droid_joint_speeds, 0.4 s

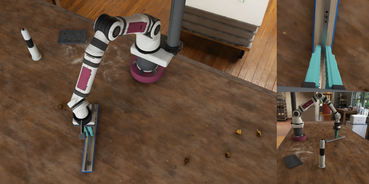R joints 6 47 94 -11 45 134, 436 -43 788, -1 0 -100, 48 -88 -1, 8. Camera 763 382 1848, -48 -27 -84, -49 87 -1

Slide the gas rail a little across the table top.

[0.00, 0.01, 0.01, 0.01, -0.02, 0.01, 1.00]
